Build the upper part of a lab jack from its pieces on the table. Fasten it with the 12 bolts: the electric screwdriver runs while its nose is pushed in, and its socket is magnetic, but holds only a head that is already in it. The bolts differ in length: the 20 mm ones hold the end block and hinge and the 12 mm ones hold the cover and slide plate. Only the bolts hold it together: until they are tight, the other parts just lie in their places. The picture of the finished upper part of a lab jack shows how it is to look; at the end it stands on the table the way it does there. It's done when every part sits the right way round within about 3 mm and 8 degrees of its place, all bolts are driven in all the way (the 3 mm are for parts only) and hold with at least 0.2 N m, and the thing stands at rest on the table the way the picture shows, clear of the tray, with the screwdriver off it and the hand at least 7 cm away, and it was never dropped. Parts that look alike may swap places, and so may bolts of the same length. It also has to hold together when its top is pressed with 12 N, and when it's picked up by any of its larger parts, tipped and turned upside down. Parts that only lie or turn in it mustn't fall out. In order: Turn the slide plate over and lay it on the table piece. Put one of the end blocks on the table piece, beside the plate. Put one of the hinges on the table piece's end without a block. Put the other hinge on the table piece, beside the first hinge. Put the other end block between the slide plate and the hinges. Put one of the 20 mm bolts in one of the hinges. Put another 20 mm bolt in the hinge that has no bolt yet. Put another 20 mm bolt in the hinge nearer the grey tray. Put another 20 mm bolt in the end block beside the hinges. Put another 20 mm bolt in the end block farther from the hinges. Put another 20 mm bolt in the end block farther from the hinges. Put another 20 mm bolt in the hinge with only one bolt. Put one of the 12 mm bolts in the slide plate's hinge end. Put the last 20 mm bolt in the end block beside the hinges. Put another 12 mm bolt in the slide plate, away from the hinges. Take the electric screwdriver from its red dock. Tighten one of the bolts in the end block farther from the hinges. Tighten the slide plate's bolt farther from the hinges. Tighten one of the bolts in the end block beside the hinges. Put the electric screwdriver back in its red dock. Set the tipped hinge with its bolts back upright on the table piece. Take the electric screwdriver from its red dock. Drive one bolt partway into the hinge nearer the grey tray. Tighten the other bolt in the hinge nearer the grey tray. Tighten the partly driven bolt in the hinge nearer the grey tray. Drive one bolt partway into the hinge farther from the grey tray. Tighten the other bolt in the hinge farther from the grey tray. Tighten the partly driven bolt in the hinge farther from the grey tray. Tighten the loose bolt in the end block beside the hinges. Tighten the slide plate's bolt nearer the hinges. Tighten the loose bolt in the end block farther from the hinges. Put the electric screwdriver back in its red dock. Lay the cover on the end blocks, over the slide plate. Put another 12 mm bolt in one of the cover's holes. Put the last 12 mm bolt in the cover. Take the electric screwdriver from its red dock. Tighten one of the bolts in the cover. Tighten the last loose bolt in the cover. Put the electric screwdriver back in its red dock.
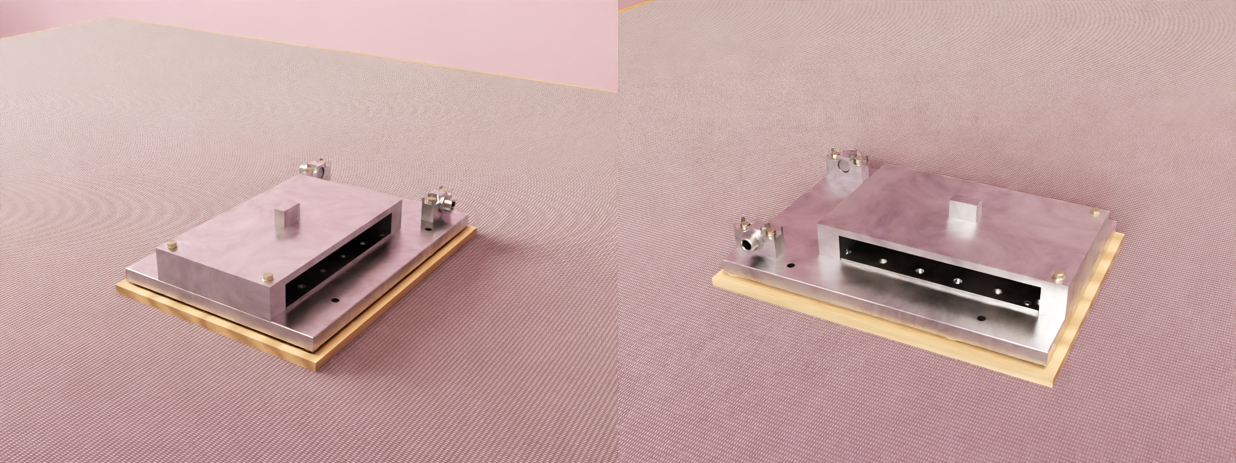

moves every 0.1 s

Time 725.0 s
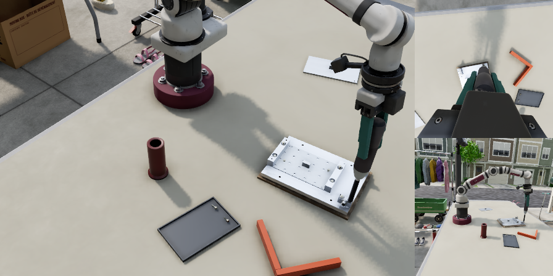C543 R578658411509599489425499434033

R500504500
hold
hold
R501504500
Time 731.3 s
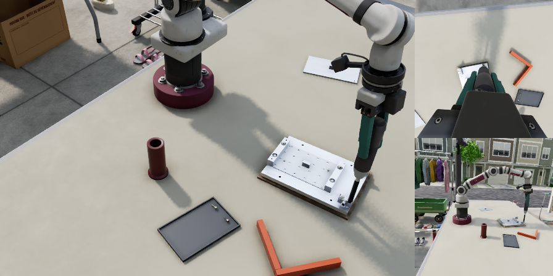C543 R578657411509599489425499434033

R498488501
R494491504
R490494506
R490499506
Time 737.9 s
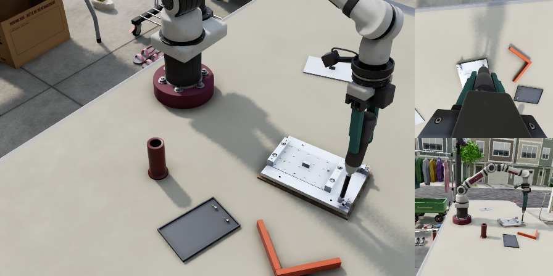C543 R574657413509599489425499434033

R501506500
R501507500
hold
R500506500
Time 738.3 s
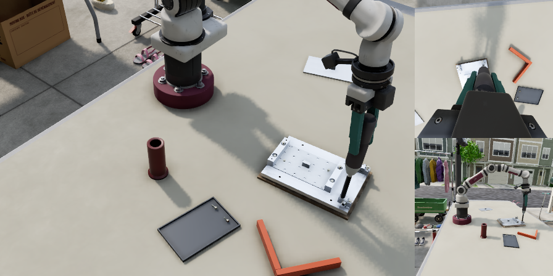C543 R574657413509599489425499434033

hold
hold
hold
hold
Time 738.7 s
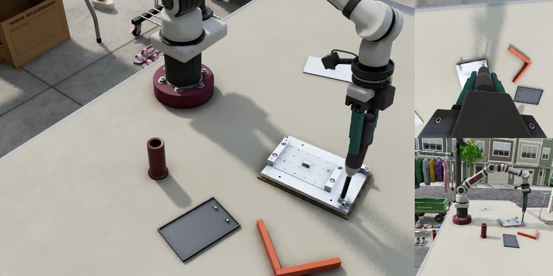C543 R574657413508599488425498434033

R501505501
hold
hold
hold
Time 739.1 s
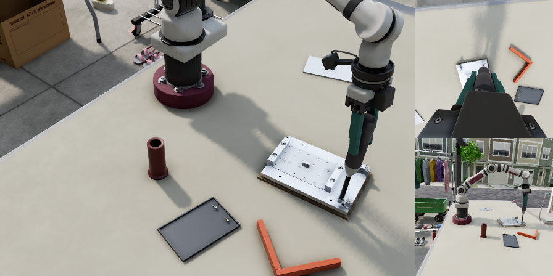C543 R574658413509599489425499434033

hold
hold
hold
hold
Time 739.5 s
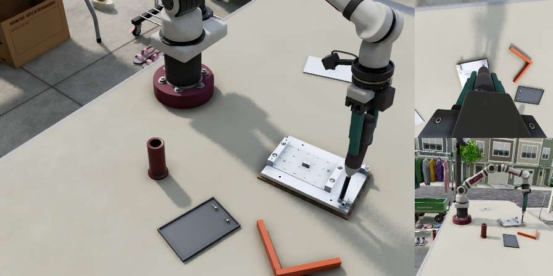C543 R574658413509599489425499434033

hold
hold
hold
hold
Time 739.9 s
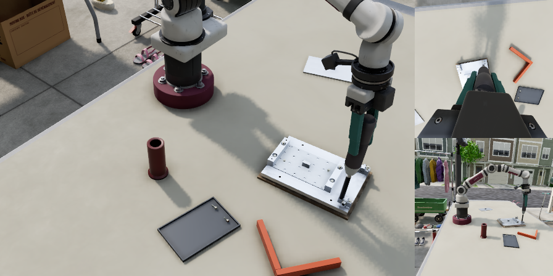C543 R574658413509599489425499434033

R500503500
hold
hold
hold
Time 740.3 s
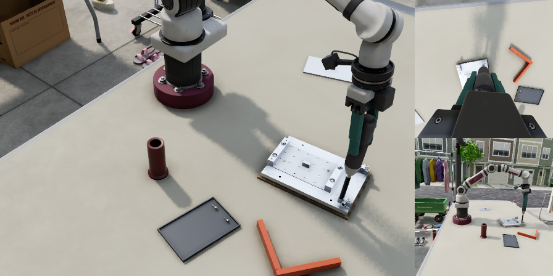C543 R574658413509599489425499434033

hold
hold
hold
hold
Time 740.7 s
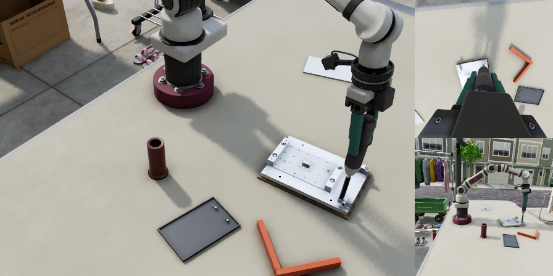C543 R574658413509599489425499434033

hold
hold
hold
R500503500
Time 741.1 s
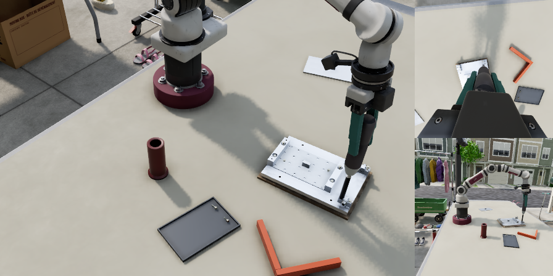C543 R574658413509599489425499434033

R500504500
R500504500
R500505500
hold
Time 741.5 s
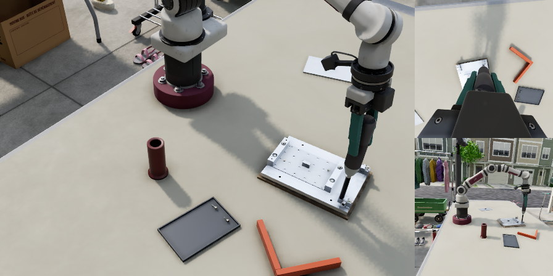C543 R574659413509599489425499433033

hold
hold
hold
hold
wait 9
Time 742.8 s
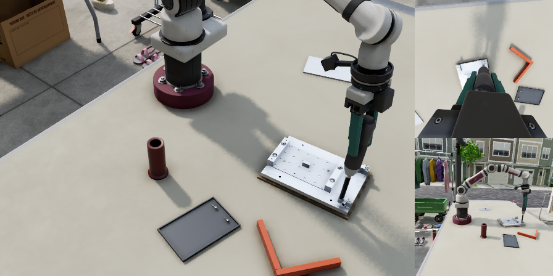C543 R574659413509599489425499434033

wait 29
R500502500
R500499500
R500495500
R500493500
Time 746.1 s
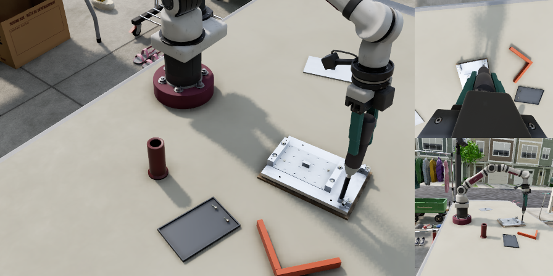C543 R574658413509599489425499434033

R500490501
R501488503
R505489508
R511492517
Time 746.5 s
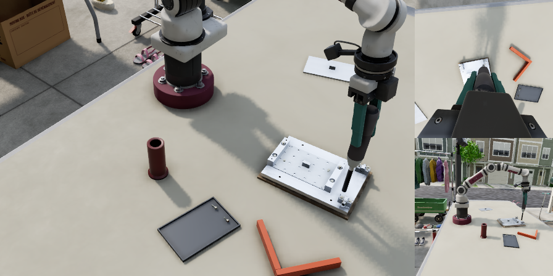C543 R575654416509599489425499434033

R518495527
R522496535
R524495537
R522497534
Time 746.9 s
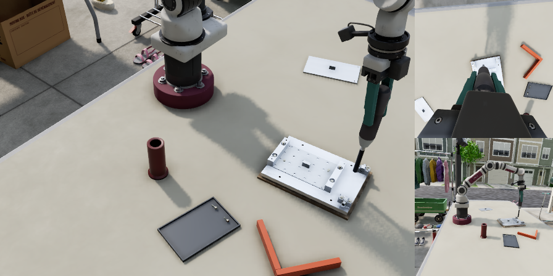C543 R584652430508599489425499434033

R518499527
R511503517
R505504509
hold
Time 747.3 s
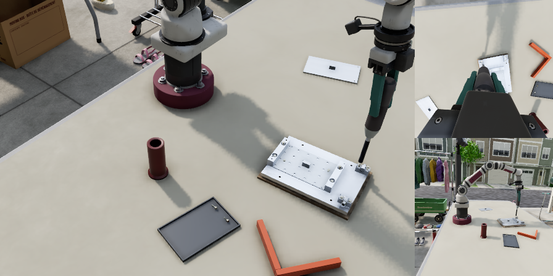C543 R588654436509599489425499434033

hold
hold
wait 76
R501501501
R501502501
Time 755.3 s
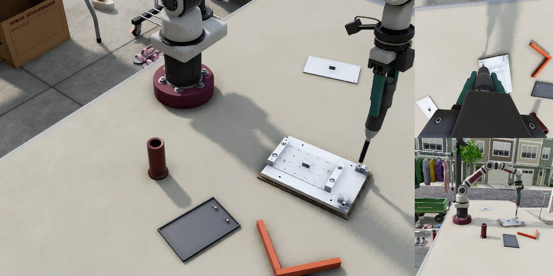C543 R588654436509599489425499434033

R501503501
R500503500
R500502500
hold
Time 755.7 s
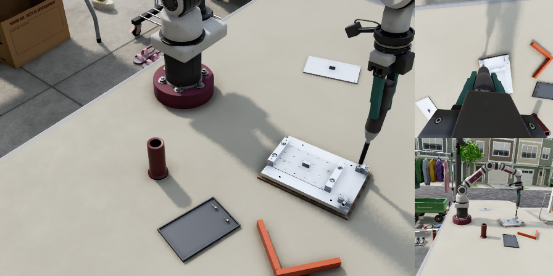C543 R589655436509599489425499434033

hold
hold
hold
hold
hold
hold
hold
hold
hold
hold
hold
hold
hold
hold
hold
hold
R499499501
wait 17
R500501500
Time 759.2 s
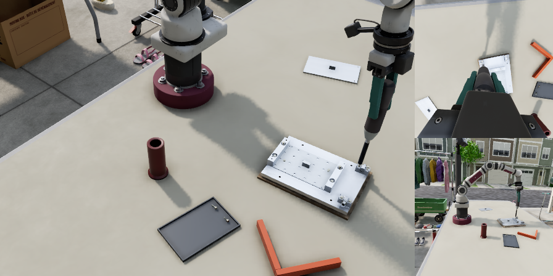C543 R588655437509599489425499434033

R500502500
R500502500
R500502499
R501504499
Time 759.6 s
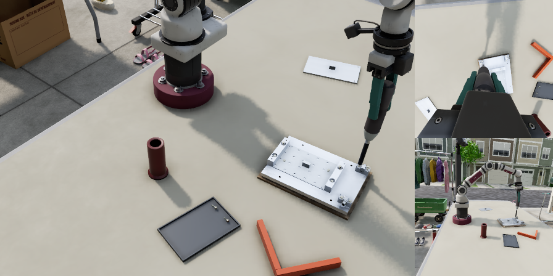C543 R589656436509599489425499434033

R501505499
R501506500
R500506500
hold
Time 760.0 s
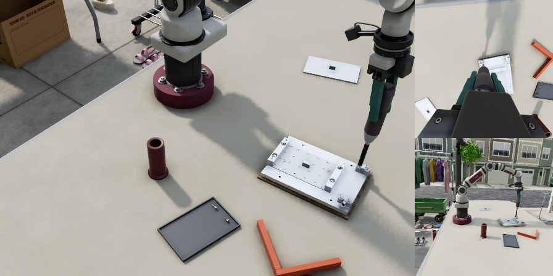C543 R589657436508599489425499434033

R500504500
hold
hold
hold
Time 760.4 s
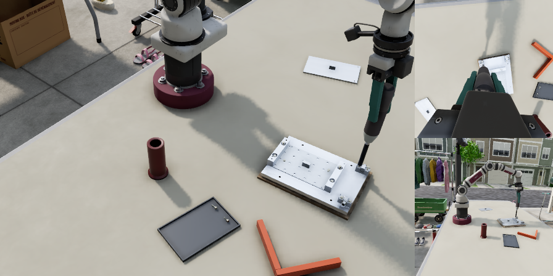C543 R589657436508599489425499434033

hold
hold
hold
hold
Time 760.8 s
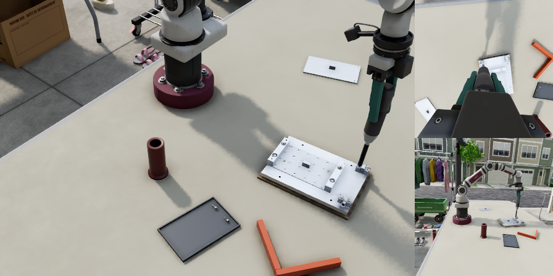C543 R589657436508599489425499434033

hold
hold
R500502500
hold
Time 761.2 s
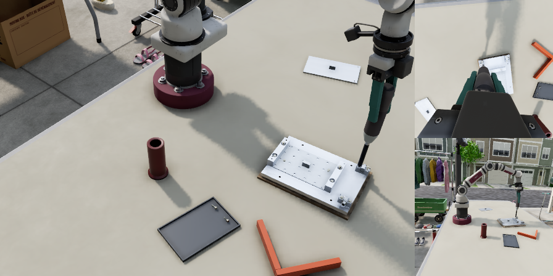C543 R589657436508599489425499434033

hold
hold
hold
hold
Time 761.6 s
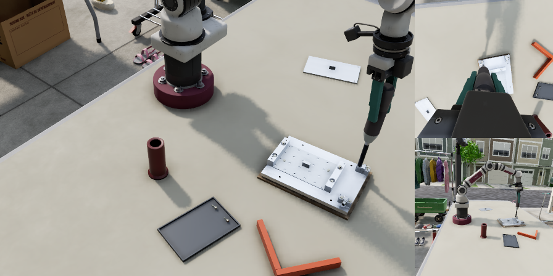C543 R589657436508599489425499434033

hold
hold
hold
hold
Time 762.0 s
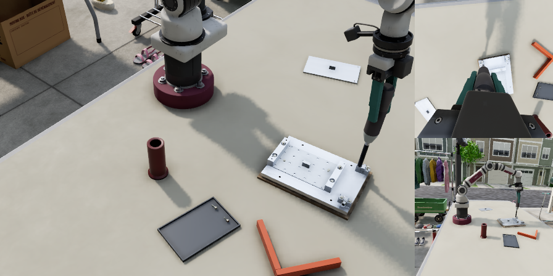C543 R589657436508599489425499434033

hold
hold
hold
R500502500
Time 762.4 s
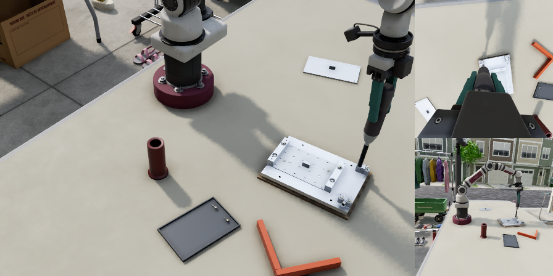C543 R589657436508599489425499434033

hold
hold
hold
hold
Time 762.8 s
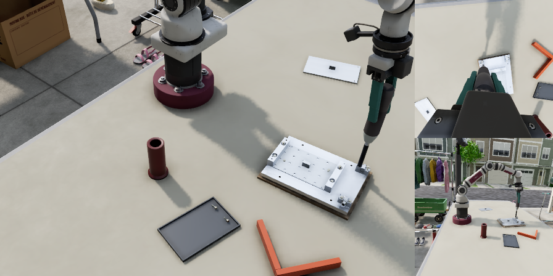C543 R589657436509599489425499434033

hold
hold
hold
hold
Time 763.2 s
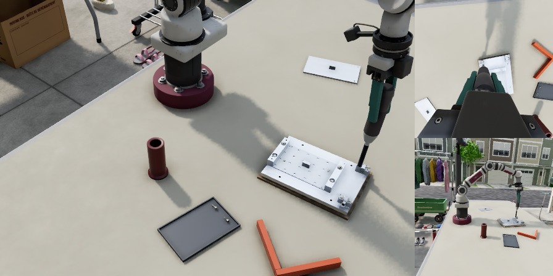C543 R589657436509599489425499434033

hold
hold
hold
hold
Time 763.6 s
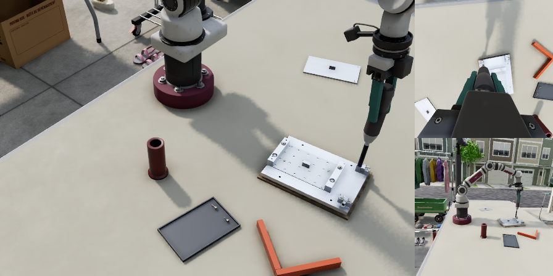C543 R589657436509599489425499434033

hold
hold
hold
hold
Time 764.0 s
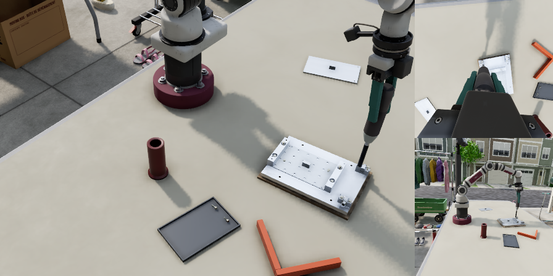C543 R589657436509599489425499434033

hold
hold
hold
hold
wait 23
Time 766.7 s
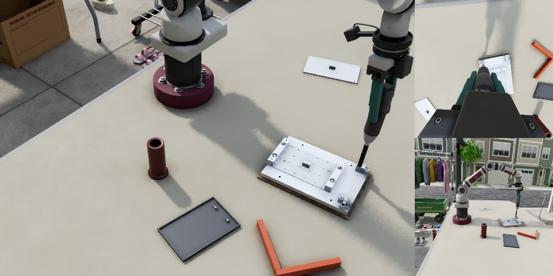C543 R589657436509599489425499434033

R500499500
R500496499
R500493499
R500489499
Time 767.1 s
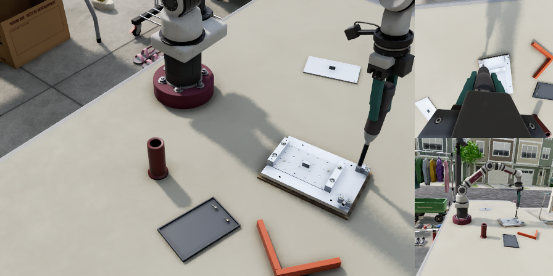C543 R589656436509599489425499434033

R500488500
R502489499
R507493496
R510498494
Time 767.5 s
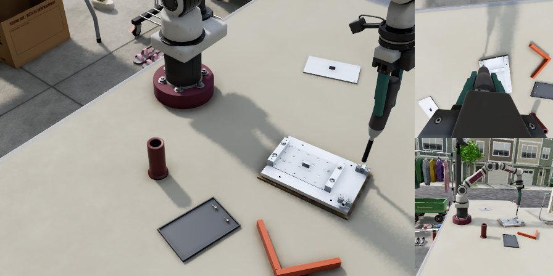C543 R590652435508599489425499434033

R509502494
R506504496
R503503498
hold
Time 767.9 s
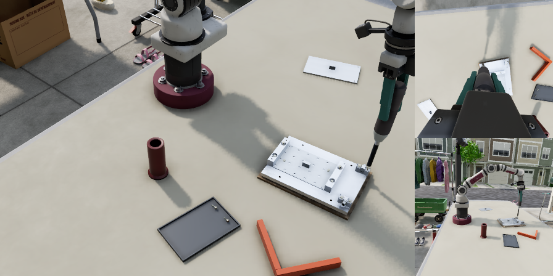C543 R593654434509599489425499434033

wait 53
R500500501
R501501502
R501502502
R500503501
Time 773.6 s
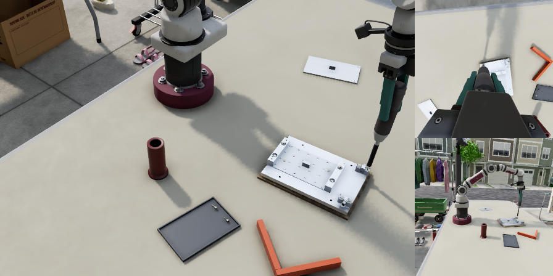C543 R593655434509599489425499434033

hold
hold
hold
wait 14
R500501500
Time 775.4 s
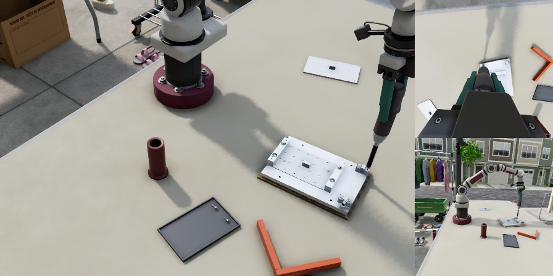C543 R593655434509599489425499434033

R500502500
R500502500
R500501500
R500500499
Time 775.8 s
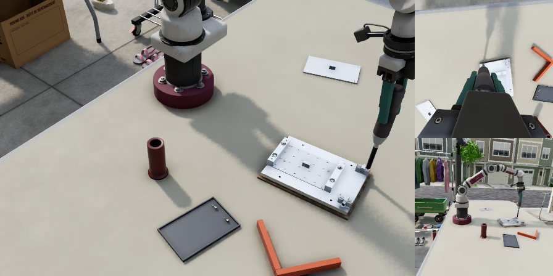C543 R593656434509599489425499434033

hold
R500502499
R500504500
R500505500
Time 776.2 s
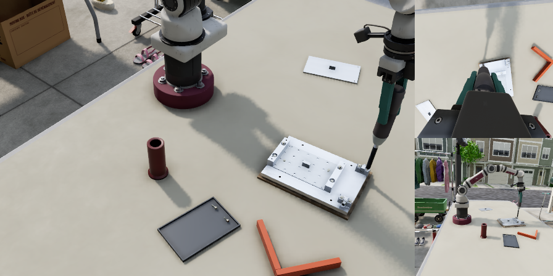C543 R593657434508599489425499434033

R500505500
hold
R500504500
hold
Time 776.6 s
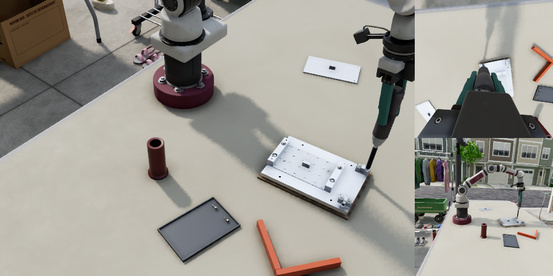C543 R593657434508599489425499434033

hold
hold
hold
hold
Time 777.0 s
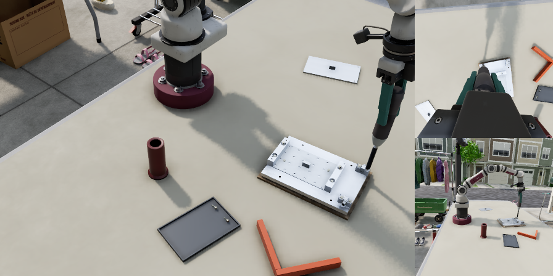C543 R593657434509599489425499434033

hold
hold
hold
hold
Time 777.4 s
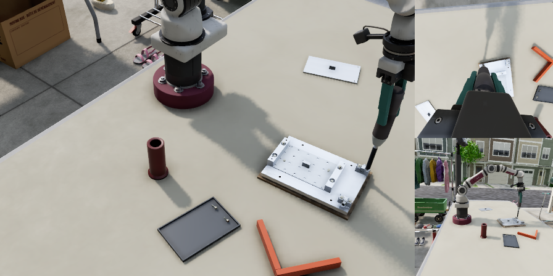C543 R593657434509599489425499434033

hold
hold
hold
hold
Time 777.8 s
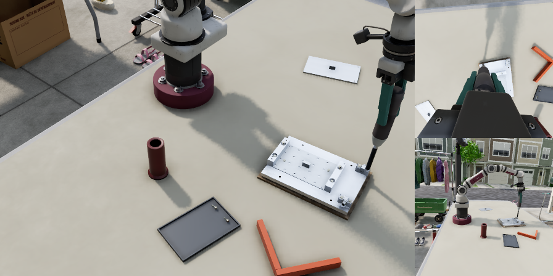C543 R593657434509599489425499434033

hold
hold
hold
R500502499
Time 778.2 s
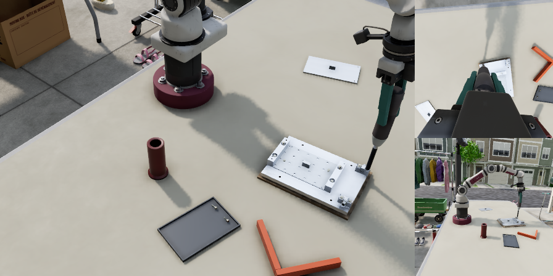C543 R593657434509599489425499434033

hold
hold
hold
hold
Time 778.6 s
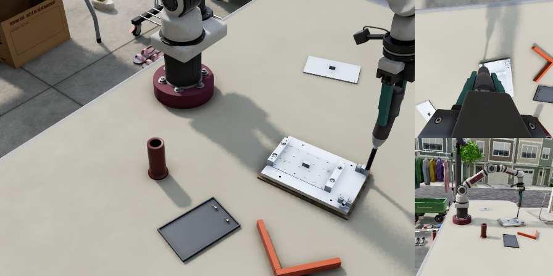C543 R593657434509599489425499434033

hold
hold
hold
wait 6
R500503500
